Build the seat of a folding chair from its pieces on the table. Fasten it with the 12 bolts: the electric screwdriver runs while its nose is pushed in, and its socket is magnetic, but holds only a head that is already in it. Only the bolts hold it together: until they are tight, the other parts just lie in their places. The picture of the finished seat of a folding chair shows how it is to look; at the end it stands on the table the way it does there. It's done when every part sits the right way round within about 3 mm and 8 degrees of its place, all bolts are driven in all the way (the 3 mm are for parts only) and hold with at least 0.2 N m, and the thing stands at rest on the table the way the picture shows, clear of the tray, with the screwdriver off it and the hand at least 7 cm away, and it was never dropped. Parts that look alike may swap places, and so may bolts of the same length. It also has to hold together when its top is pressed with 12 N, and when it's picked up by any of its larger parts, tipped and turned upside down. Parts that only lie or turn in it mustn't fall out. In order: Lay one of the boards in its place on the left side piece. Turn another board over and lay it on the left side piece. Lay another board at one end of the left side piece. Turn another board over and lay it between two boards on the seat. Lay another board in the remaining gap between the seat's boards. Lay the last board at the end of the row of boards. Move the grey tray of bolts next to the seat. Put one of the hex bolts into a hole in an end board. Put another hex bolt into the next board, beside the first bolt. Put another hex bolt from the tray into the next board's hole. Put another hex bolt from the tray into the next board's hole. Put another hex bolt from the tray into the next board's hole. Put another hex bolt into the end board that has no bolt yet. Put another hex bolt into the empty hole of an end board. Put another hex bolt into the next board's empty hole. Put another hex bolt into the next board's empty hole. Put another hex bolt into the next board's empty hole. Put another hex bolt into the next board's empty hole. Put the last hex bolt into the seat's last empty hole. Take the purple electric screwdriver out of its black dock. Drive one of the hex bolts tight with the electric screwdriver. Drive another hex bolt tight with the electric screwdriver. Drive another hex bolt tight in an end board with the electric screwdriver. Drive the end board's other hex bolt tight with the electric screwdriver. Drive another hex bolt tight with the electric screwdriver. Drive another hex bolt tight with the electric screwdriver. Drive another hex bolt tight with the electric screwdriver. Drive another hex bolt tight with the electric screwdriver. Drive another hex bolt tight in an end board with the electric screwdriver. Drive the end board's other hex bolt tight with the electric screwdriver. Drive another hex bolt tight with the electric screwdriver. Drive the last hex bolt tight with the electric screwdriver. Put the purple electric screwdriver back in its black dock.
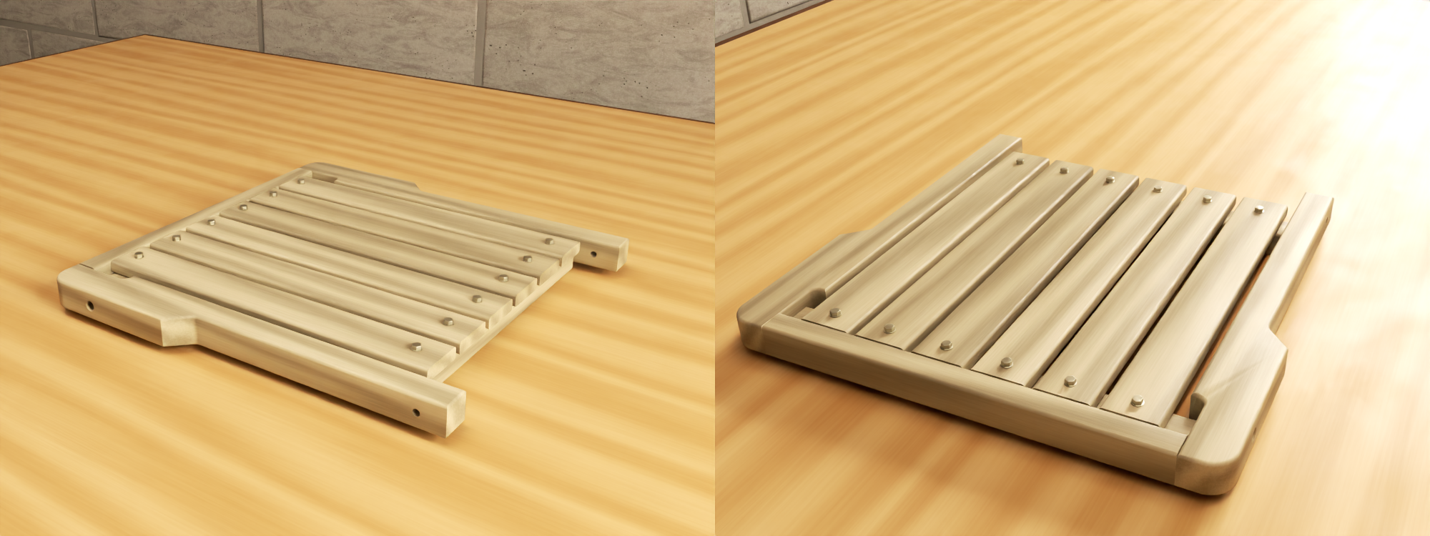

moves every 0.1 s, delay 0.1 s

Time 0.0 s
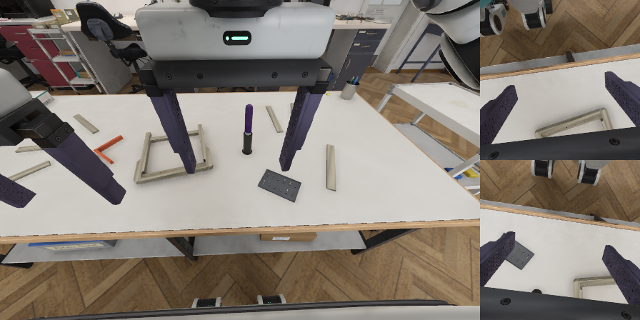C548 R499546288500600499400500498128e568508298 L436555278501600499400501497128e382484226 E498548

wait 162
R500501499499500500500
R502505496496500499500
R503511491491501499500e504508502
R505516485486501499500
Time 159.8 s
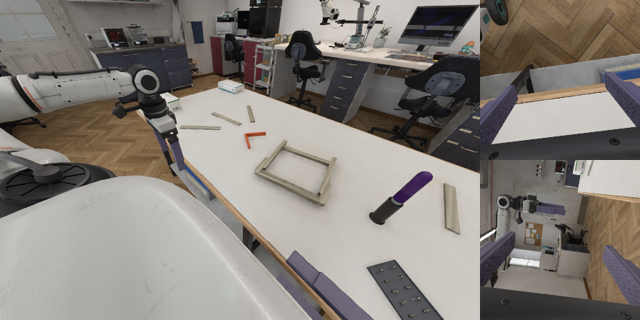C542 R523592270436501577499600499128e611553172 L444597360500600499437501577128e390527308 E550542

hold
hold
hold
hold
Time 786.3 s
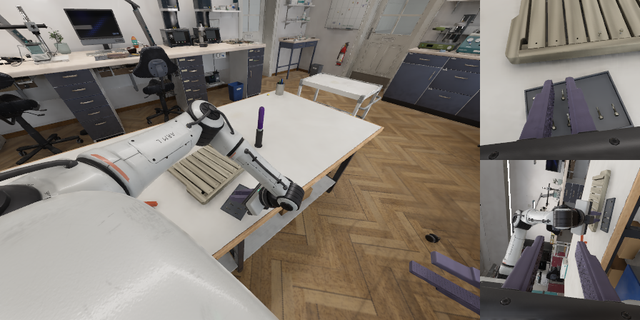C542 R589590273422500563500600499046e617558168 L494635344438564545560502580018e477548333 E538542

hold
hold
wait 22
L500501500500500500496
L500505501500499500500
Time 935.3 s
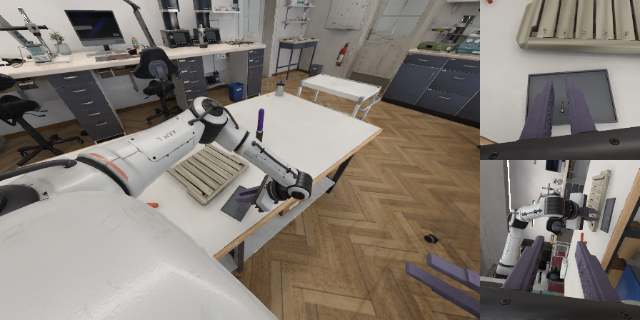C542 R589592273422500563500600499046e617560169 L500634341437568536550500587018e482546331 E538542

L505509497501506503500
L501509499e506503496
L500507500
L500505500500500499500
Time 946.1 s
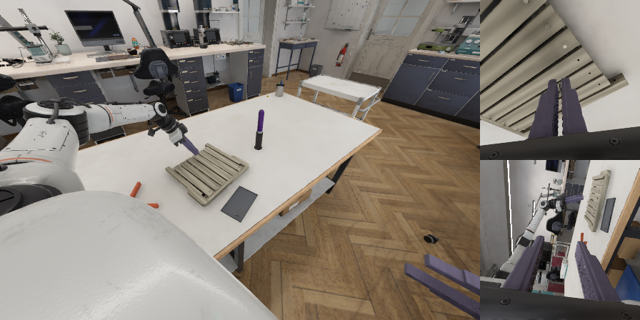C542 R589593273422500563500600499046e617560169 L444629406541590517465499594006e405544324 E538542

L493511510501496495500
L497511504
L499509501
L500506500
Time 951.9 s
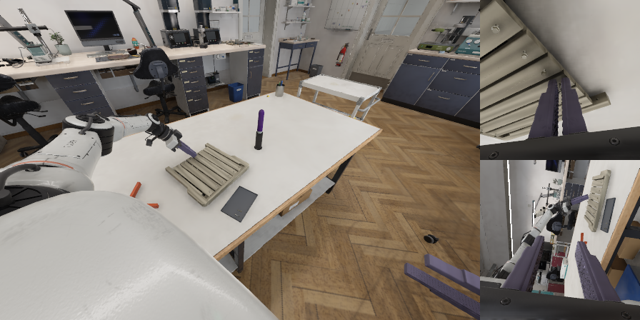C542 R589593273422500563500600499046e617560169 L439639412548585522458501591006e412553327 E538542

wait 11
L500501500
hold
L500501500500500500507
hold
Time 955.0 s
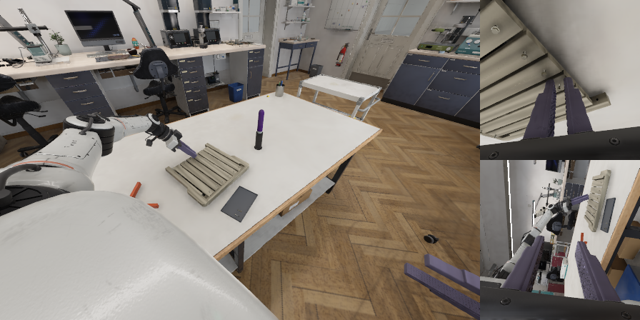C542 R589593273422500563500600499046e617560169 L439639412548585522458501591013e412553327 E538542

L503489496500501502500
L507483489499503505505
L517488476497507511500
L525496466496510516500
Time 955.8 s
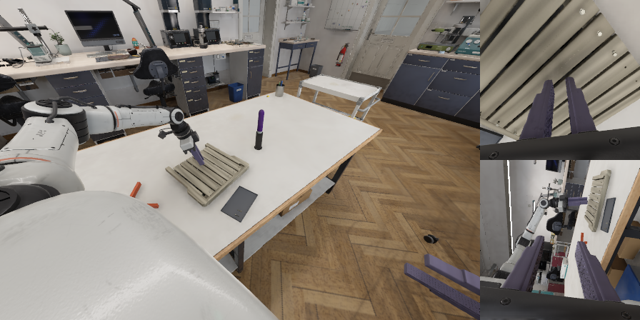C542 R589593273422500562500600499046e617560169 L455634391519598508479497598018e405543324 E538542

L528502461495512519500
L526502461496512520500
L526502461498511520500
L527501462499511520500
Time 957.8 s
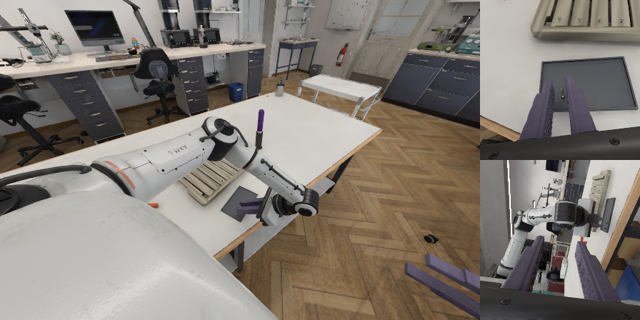C542 R589593273422500563500600499046e617560169 L500639334430564532542502591018e485555328 E538542

L500500500
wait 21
L500501500500500500496
L500506501
L500511502
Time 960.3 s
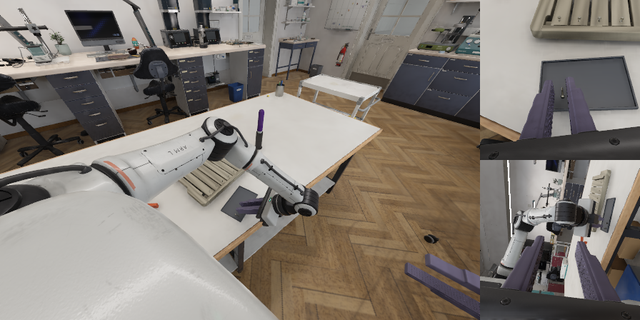C542 R589593273422500563500600499046e617560169 L500641334430564532542502591015e486556328 E538542

L500510501
L500507500
L500505500
L500503500
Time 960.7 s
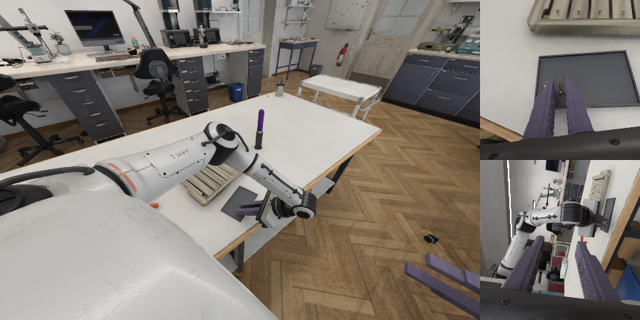C542 R589593273422500563500600499046e617560169 L500644334430564532542502591014e486558327 E538542

hold
L500501500500500500503
L500501500500500500496
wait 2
L500501500500500500496
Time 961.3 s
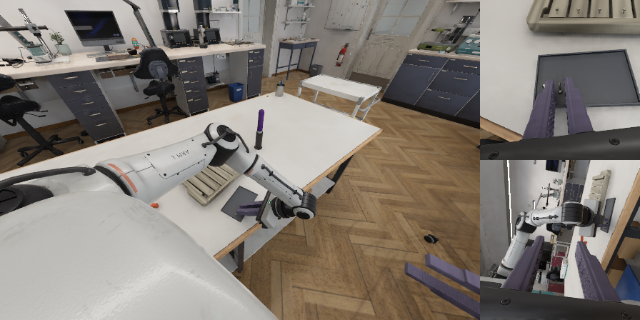C542 R589593273422500563500600499046e617560169 L500644334430564532542502591016e486558327 E538542

L500501500500500500497
hold
hold
L500501500500500500497
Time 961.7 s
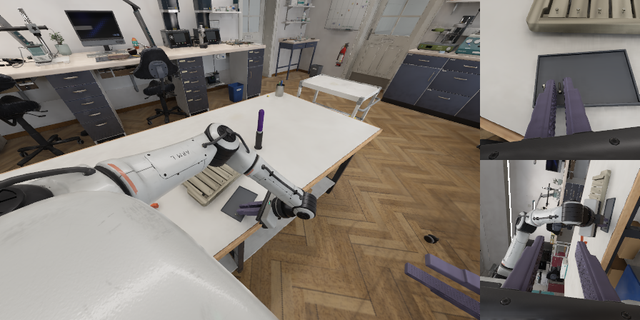C542 R589593273422500563500600499046e617560169 L500644334430564532542502591006e486558326 E538542

hold
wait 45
L500499500
L499489500
L498478502500499499500e493482508
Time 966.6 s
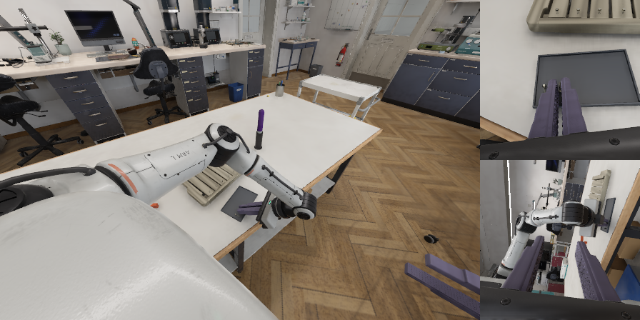C542 R589593273422500563500600499046e617560169 L500644334430564532542502591006e487558326 E538542

L492476511499496494500
L485479521498492488500
L478487530496489484500
L475495534496487482500
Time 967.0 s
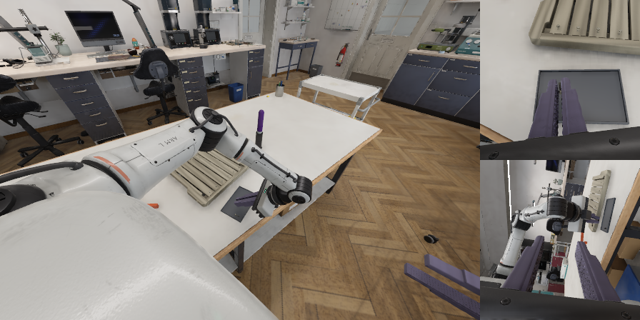C542 R589594273422500563500600499046e617560169 L496635339434571527537499593006e476549333 E538542

L474499536496486482500
L475500537497486482500e440488505
L476499537497487481500
L476498537497487481500
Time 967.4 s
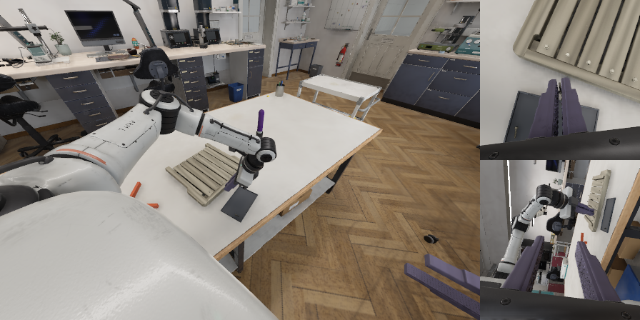C542 R589593273422500563500600499046e617560169 L485633355453588510516497599006e449542339 E538542

L475497538498487481500
L476498538499487481500e457497489
L476498538501487482500
L476498539503487482500
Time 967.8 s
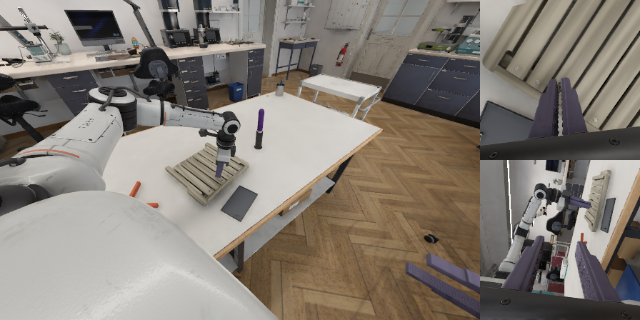C542 R590593273422500563500600499046e617560169 L474632371480598500496499600006e426541335 E538542

L476498540505487481500
L477496542506487481500
L477496541507487482500
L476496542507487482500
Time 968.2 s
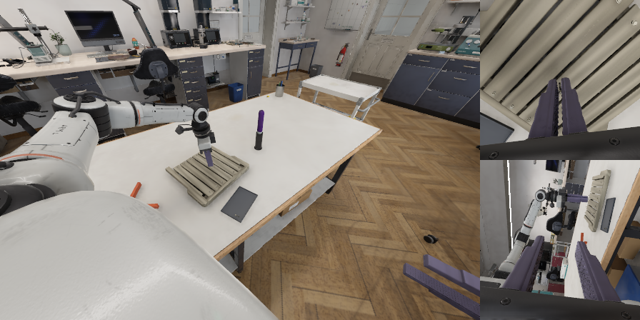C542 R589594273422500563500600499046e617561169 L463632389508600505475498597006e413542329 E538542

L475496542507487482500
L476496541507487482500
L477497539507488483500
L480500535506489485500
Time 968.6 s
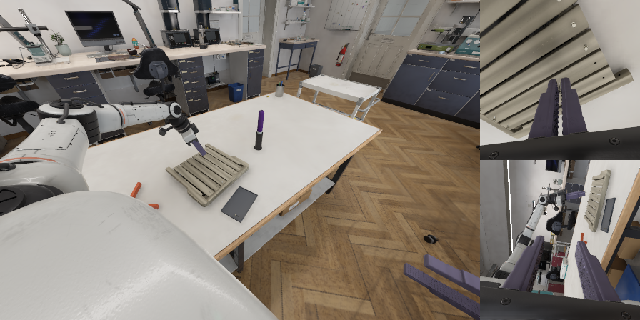C542 R589594273422500563500600499046e617560169 L452630407533593518455498589006e408545326 E538542

L486506524504492490500
L492511513503496495500
L498511505502498498500
L500509501
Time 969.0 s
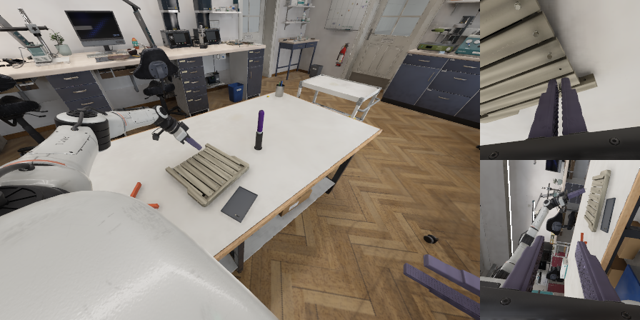C542 R589594273422500563500600499046e617560169 L445632418544585529445500584006e411551327 E538542

L500506500
L500504500
hold
hold
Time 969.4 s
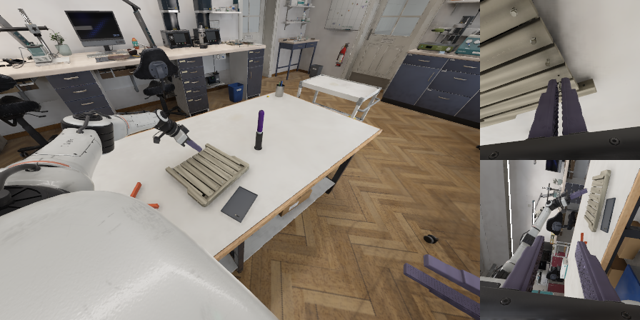C542 R589594273422500563500600499046e617560169 L445635419544584530444500583006e412552328 E538542

hold
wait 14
L500502500
L500506500
L500507500
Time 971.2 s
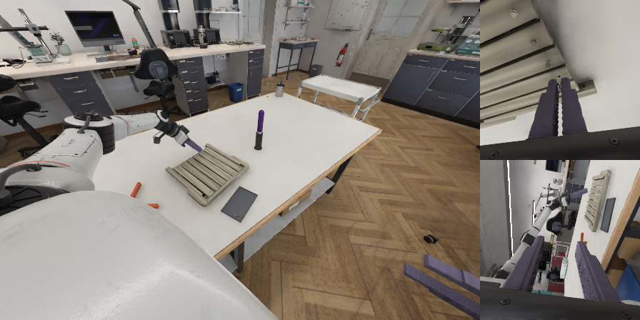C542 R589594273422500563500600499046e617561169 L445636419544585530444500583006e413553328 E538542

L500506500
L500504500
L500503500
hold
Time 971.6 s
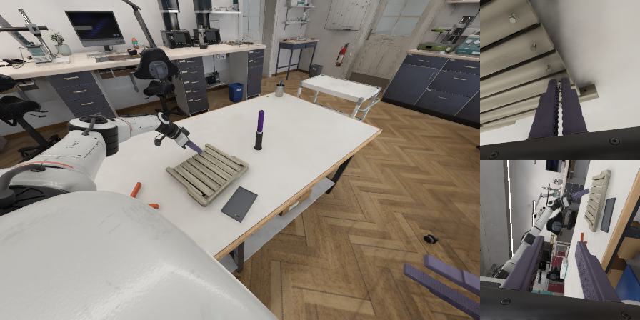C542 R589594273422500563500600499046e617560169 L445638419544585530444500583006e414554328 E538542

L500501500
L500501500
Le503498503
L500501500
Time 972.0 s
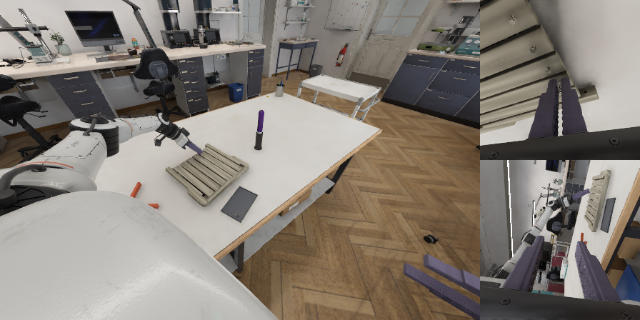C542 R589594273422500563500600499046e617560169 L445639419544585530444500583006e414555328 E538542

L500501500
L500502500
hold
hold
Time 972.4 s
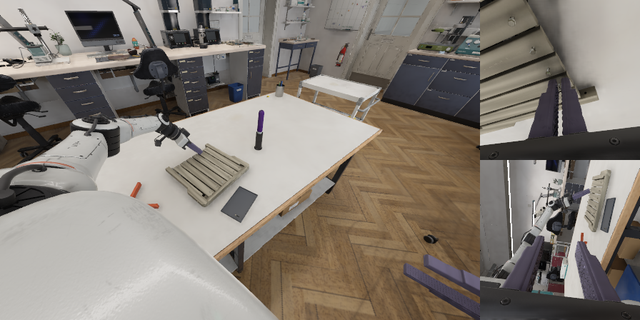C542 R589594273422500563500600499046e617560169 L445639419544585530444500583006e415555328 E538542

hold
hold
hold
hold
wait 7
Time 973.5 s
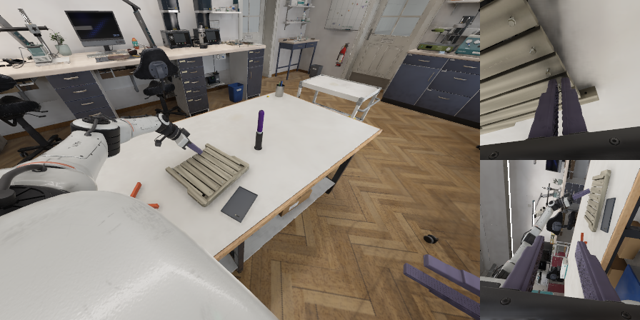C542 R589594273422500563500600499046e617561169 L445639419544585530444500583006e415555328 E538542

hold
hold
L500501500
L500501500499500500507
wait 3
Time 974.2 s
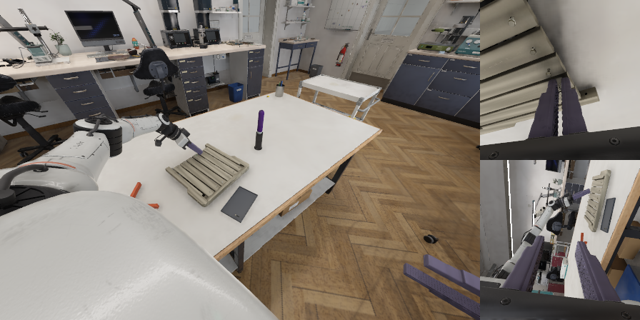C542 R589594273422500563500600499046e617561169 L445640419544585529444501583008e416555328 E538542

hold
hold
hold
hold
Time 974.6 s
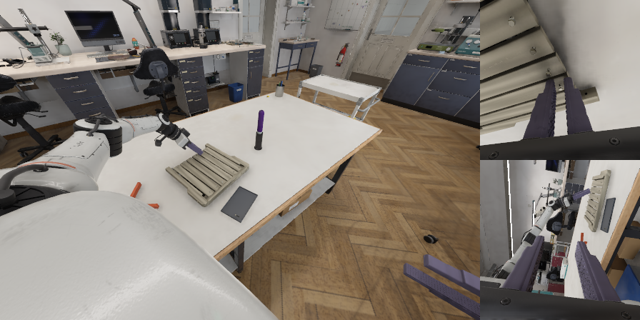C542 R589594273422500563500600499046e617561169 L445640419544585529444501583013e416555329 E538542

hold
hold
hold
hold
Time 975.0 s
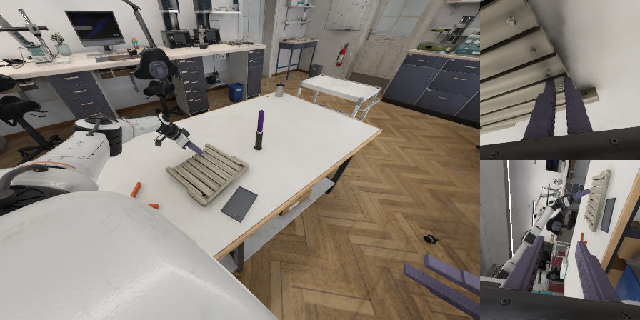C542 R589594273422500563500600499046e617561169 L445640419544585529444501583013e416555329 E538542

hold
hold
hold
hold
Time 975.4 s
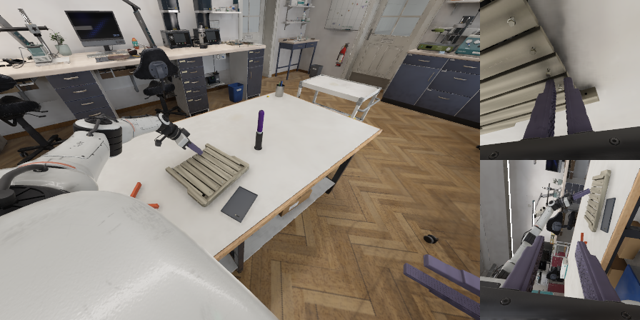C542 R589594273422500563500600499046e617561169 L445640419544585529444501583013e416555329 E538542

hold
hold
hold
L501493498499499500500
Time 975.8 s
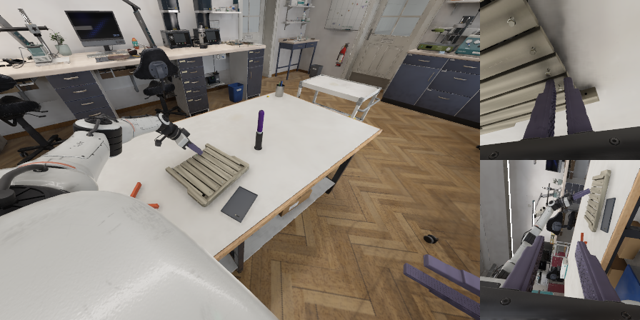C542 R589594273422500563500600499046e617561169 L445640419544585529444501583013e416555329 E538542

L503484495498497501508
L507485485494491504500e479475493
L512492472488484506500
L515499464485479507500
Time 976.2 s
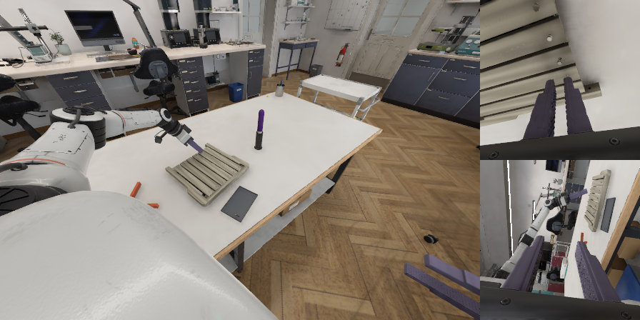C542 R589593273422500562500600499046e617560169 L448634414538588527436504577013e410548327 E538542

L517501462483477508500
L518503461483477509500
L519503461483477509500
L519502460482476508500
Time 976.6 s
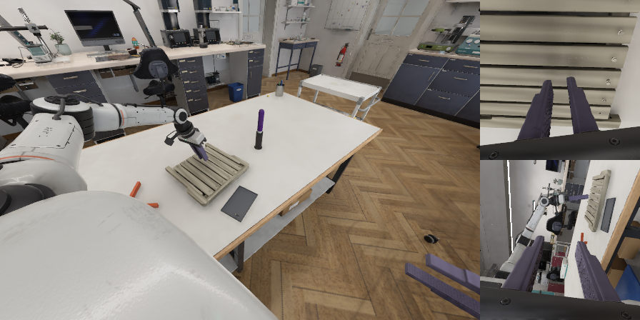C542 R589593273422500563500600499046e617560169 L455634397519597515413510549021e407542326 E538542

L520502459482476508500
L521502458482476507500e520497511
L522502458481476505500
L523501458481476501500
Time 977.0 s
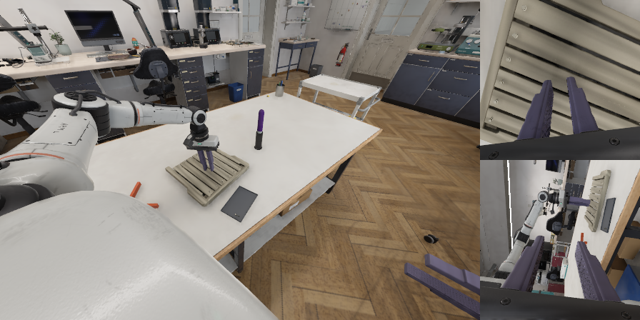C542 R589593273422500563500600499046e617560169 L464635379507600493401507512021e414542330 E538542

L524501457482476498500
L526501458482477495500
L526501459482477493500
L526500461483476491500e490503495
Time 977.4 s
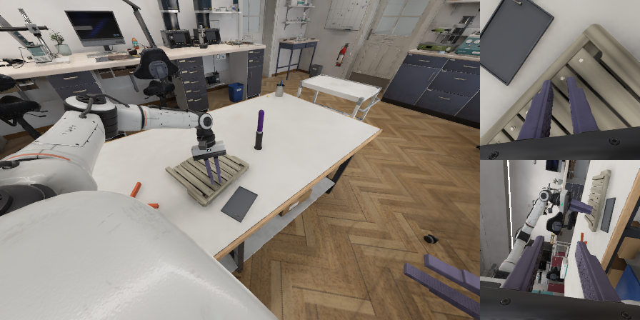C542 R589594273422500563500600499046e617560169 L475636361517594470404509473021e417543331 E538542

L526499462483476491500
L526498462483477490500
L527498463483477490500
L526499466484478491500
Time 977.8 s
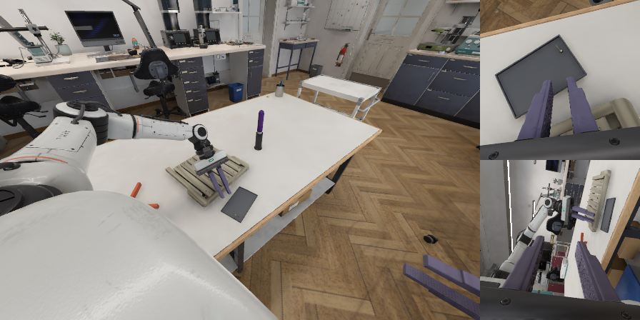C542 R589594273422500563500600499046e617561169 L487636343542580458421509439021e412546328 E538542

L524500469486479491500
L519503475489483493500
L512507484492489495500
L506508492496494497500
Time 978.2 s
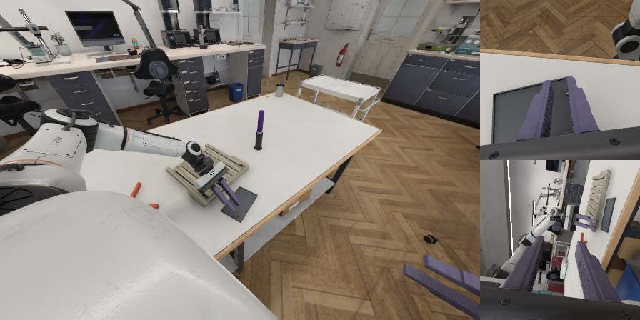C542 R589594273422500563500600499046e617561169 L496637331562566458443503418021e406548324 E538542

L502508497
L501506499
L500504500
L500503501500500500500
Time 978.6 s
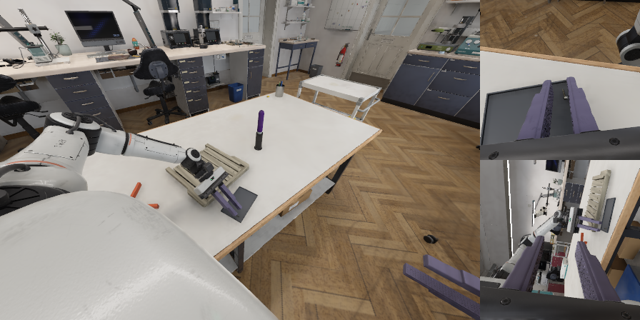C542 R589594273422500563500600499046e617561169 L498640330565564459445502416021e406550324 E538542

hold
L500500500
hold
hold
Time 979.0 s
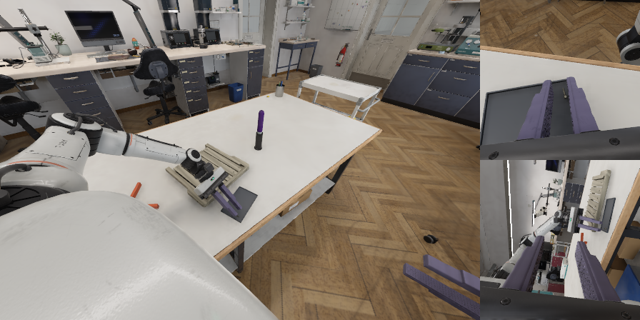C542 R589594273422500563500600499046e617561169 L498641330565564459446502416021e407551324 E538542

hold
hold
hold
hold
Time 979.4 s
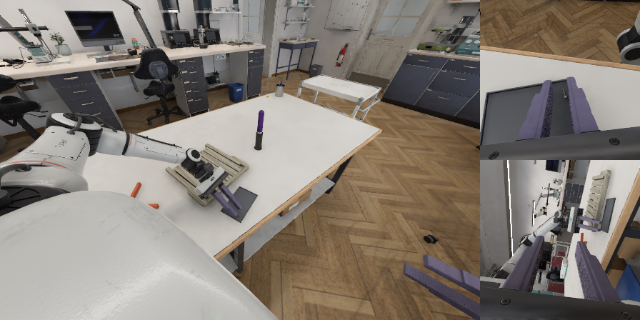C542 R589594273422500563500600499046e617561169 L497641330565564459445502416021e407551324 E538542

hold
hold
hold
hold
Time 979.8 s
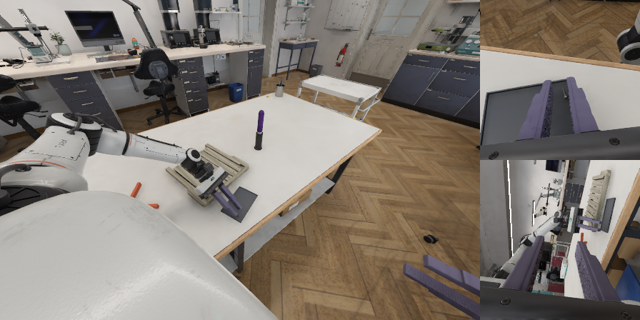C542 R589594273422500563500600499046e617561169 L497641330565564459445502416021e407550324 E538542

hold
hold
hold
hold
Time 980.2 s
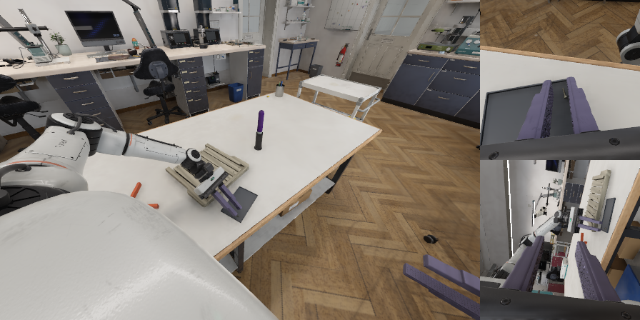C542 R589594273422500563500600499046e617561169 L497641330565564459446502416021e407550324 E538542

hold
hold
hold
hold
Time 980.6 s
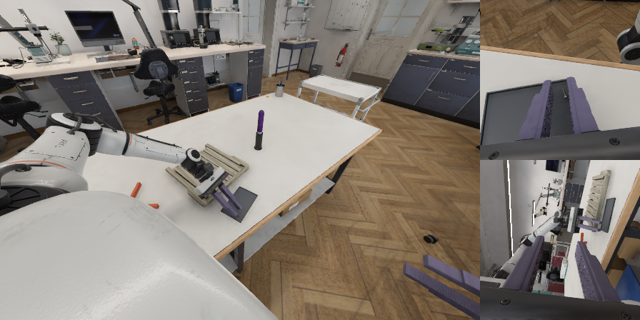C542 R589594273422500563500600499046e617561169 L497641330565564459445502416021e407550324 E538542

hold
hold
hold
hold
